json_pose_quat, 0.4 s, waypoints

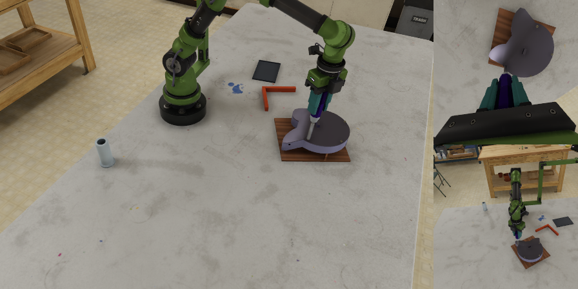R 461 -16 198, -2 0 -100, 60 80 -1, 28. Camera 542 -841 811, -31 64 -70, 90 44 1
{"arm": {"position": [0.461, -0.016, 0.198], "rotation": [0.007, -0.317, -0.948, 0.004], "gripper": 0.028}}

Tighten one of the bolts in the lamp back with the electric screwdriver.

{"arm": {"position": [0.461, -0.015, 0.199], "rotation": [0.008, -0.317, -0.949, 0.001], "gripper": 0.000}}
